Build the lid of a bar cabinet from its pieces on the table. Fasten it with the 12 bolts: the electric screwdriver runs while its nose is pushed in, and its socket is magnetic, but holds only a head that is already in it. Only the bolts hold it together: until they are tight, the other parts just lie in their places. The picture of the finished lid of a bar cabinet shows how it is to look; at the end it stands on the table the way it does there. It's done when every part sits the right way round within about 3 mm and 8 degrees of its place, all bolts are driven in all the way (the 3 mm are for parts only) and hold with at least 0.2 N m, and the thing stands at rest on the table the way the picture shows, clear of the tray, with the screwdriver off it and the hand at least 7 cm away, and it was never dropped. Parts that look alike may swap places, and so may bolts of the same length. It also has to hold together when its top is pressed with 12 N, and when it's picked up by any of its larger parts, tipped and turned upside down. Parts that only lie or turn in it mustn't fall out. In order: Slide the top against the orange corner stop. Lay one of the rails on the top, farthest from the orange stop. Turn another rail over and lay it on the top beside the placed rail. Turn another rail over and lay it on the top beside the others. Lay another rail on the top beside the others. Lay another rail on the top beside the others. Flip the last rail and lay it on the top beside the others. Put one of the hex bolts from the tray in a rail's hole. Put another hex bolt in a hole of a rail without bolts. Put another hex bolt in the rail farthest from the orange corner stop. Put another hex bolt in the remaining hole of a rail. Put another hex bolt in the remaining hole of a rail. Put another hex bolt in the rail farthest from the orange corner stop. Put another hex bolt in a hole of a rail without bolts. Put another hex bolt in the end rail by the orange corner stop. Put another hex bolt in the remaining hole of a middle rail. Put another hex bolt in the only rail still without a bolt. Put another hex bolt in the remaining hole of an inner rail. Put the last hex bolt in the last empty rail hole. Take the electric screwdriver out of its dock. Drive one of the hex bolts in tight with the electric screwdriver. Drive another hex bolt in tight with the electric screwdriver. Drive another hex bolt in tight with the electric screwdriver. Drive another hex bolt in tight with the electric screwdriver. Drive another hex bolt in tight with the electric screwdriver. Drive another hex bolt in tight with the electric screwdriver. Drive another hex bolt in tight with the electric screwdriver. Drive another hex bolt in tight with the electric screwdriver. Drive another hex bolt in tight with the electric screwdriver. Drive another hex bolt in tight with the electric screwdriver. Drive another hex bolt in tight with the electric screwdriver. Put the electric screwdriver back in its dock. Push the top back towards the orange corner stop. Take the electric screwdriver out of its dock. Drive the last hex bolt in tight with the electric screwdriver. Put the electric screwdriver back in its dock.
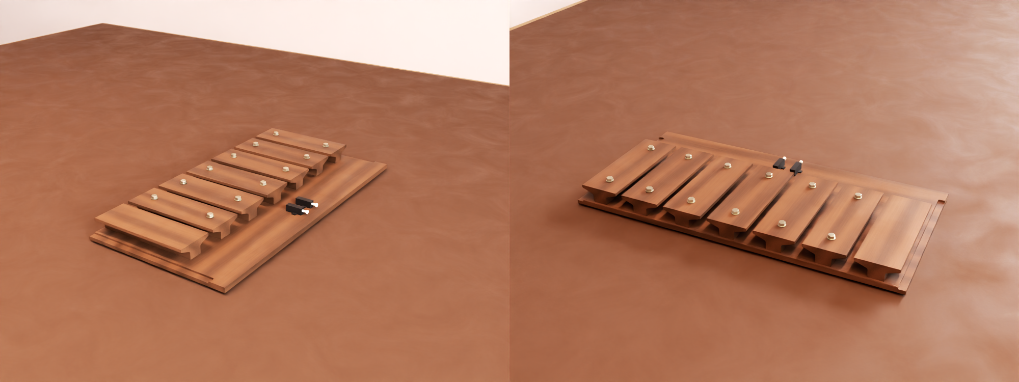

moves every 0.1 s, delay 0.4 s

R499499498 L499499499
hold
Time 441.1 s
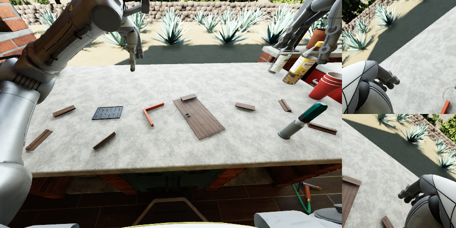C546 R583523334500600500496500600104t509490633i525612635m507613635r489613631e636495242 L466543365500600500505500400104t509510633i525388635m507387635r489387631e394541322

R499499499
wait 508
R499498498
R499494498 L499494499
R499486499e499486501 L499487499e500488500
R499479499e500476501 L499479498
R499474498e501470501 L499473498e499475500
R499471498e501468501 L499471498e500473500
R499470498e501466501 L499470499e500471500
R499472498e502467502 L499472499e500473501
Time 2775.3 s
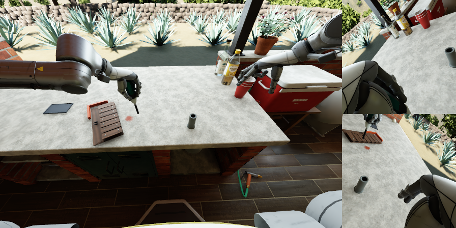C546 R587566356500600500421500562104t509490633i526612635m507612636r489543571e643509263 L457576353503600505440506420022t516468633i525436634m506426635r489434630e363521289

L549496501501505499500t494475491
L549500501500505499500t494475491
L549503501500506500500t494475491e543502527
L549506502501506500500t494475491
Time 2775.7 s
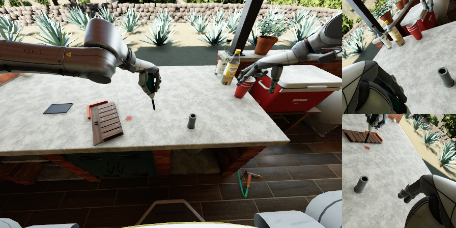C546 R587566356500600500421500562104t509490633i526612635m507612636r489543571e643509262 L482569353503600504433505426022t516468633i525436634m506426635r489434630e377517304

L549508502501505499500t494475491
L548510501501505499500t494475491e543509520
L542513500501505499500t494475491
L532515500501503499500t494475491
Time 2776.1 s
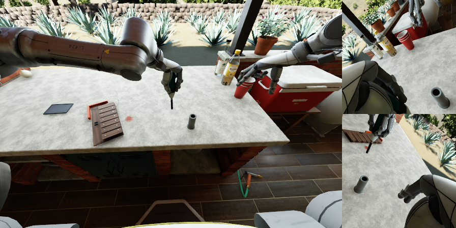C546 R587566356500600500421500562104t509490633i526612635m507612636r489543571e643510262 L501569354504600503428505431022t516468633i525436634m506426635r489434630e395518317

L519515500501502499500t494475491
L507513499t494475491
L500509499t494475491
Lt494475491
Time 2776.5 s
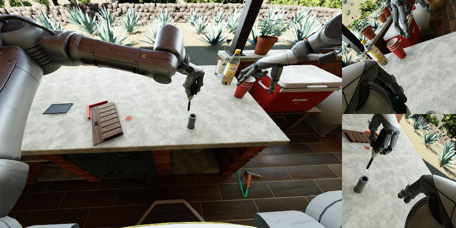C546 R587566356500600500421500562104t509490633i526612635m507612636r489543571e642509262 L524574355503600503422505437022t516468633i525436634m506426635r489434630e413520326

Lt494475491
Lt494475491
Lt494475491
Lt494475491
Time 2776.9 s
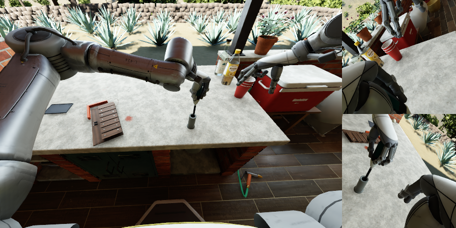C546 R587566356500600500421500562104t509490633i526612635m507612636r489543571e642509262 L530580356504600504421506439022t516468633i525436634m506426635r489434630e418525328

Lt494475491
Lt494475491
Lt494475491
Lt494475491
Lt494475491
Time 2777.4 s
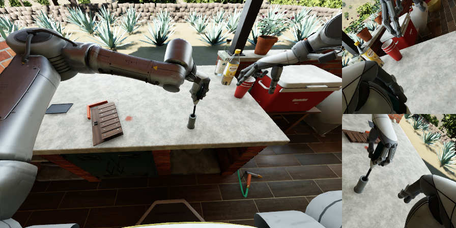C546 R587566356500600500421500562104t509490633i526612635m507612636r489543571e642509262 L530580356504600504421506439022t516468633i525436634m506426635r489434630e418526328

Lt494475491
Lt494475491
Lt494475491
Lt494475491
Lt494475491
Lt494475491
L500500498500500501500t494475491
L500503498500500502500t494475491
L500508498500500502500t494475491
L500513498501500502500t494475491
L499520498t494475491e504512503
L498527498t494475491
L498529498t494475491
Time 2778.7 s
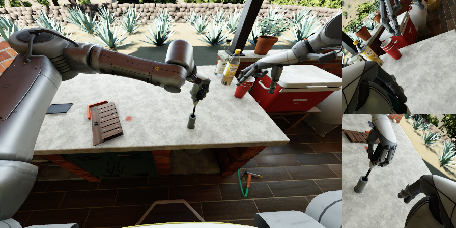C546 R587566356500600500421500562104t509490633i526612635m507612636r489543571e642509262 L530582356503600504421505439022t516468633i525436634m506426635r489434630e419526329

L499526498t494475491
L500521499t494475491
L501514499t494475491
L500507499t494475491
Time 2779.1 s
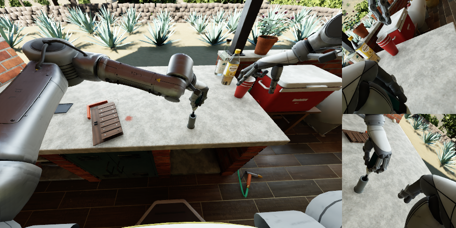C546 R587566356500600500421500562104t509490633i526612635m507612636r489543571e642509262 L530592355501600504421503439022t516468633i525436634m506426635r489434630e420531330

Lt494475491
Lt494475491
Lt494475491
Lt494475491
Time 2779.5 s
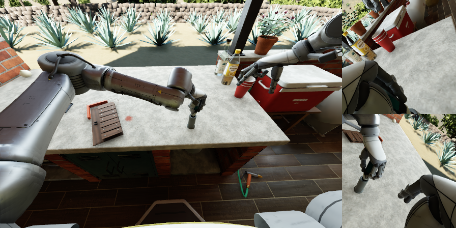C546 R587566356500600500421500562104t509490633i526612635m507612636r489543571e642509262 L530601355501600504421503439022t516468633i525436634m506426635r489434630e421539331

Lt494475491
L499500499t494475491
L498502499t494475491
L499503498t494475491r500505498
L499503498t494475491
L499503499t494475491
L499503499t494475491
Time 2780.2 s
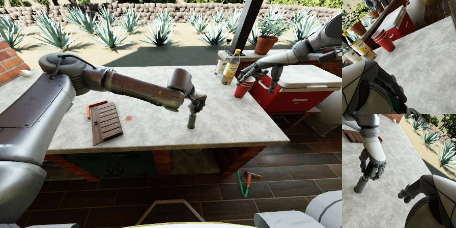C546 R587566356500600500421500562104t509490633i526612635m507612636r489543571e642509262 L530602355501600504421504439022t516468633i525436634m506426635r489434630e420540331

L499498499t494475491
Lt494475491
Lt494475491
Lt494475491
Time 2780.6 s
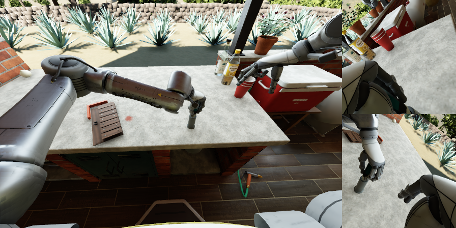C546 R587566356500600500421500561104t509490633i526612635m507612636r489543571e642509262 L530604355501600504421503439021t516468633i525436634m506426635r488435630e420542331

Lt494475491
Lt494475491
Lt494475491
Lt494475491
Lt494475491
L500499500t496479493m500515494r501504499
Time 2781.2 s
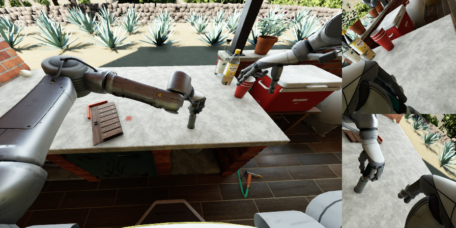C546 R587566356500600500421500561104t509490633i526612635m507612636r489543571e642509262 L530604355501600504421503439021t516468633i525436634m506426635r488435630e420542331

L500499500500500500500t497491498i500501500m500506498r500501500
Lt500501500i500499500m499500500r500499500
Lm500499500
Li500498500r500499500
L499499499t500500499i500498500m500499500r500499500
Lt500502500i500497500m500498500r500497500
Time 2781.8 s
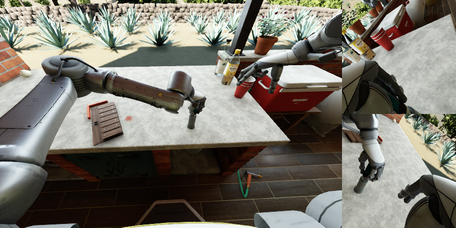C546 R587566356500600500421500562104t509490633i526612635m507612636r489543571e642509263 L530604355501600504421503439023t515469633i525436634m506425635r488434631e421542331

Lt499506500i500491500m500494499r500494500
Lt498510501i500483501m500492500r501485500
Lt498511501i500483501m500491500r501486500
Lt498510501i500487501m500490500r500486500
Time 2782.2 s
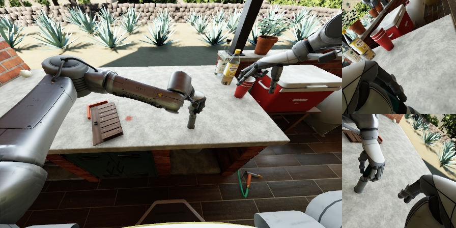C546 R587566356500600500421500562104t509490633i526612635m507612636r489543571e642509262 L530604355501600504421503439027t515471633i525434634m506423636r488432631e421542331

Lt498509500i500491500m500490500r500489500
Lm500495500
hold
Lm500502500
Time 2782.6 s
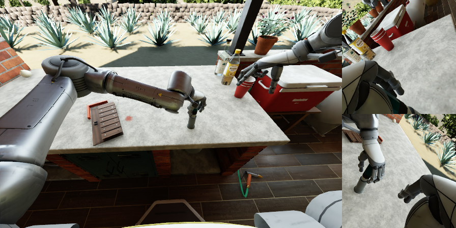C546 R587566356500600500421500561104t509490633i526612635m507612636r489543571e642509262 L530604355501600504421503439052t513482634i525416635m506413636r489417631e421542331

hold
hold
hold
hold
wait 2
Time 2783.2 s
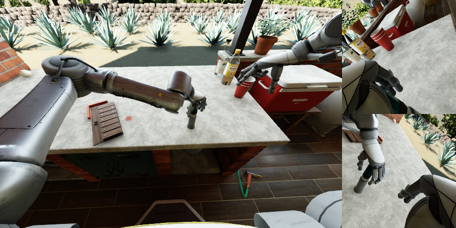C546 R587566356500600500421500562104t509490633i526612635m507612636r489543571e642509262 L530604355501600504421503439065t512490634i525409635m506408636r489408631e421542331

L499496499
L499492499
L499484499
L499477499
L499470498
L499463498
L499464499
L500469499e502476496
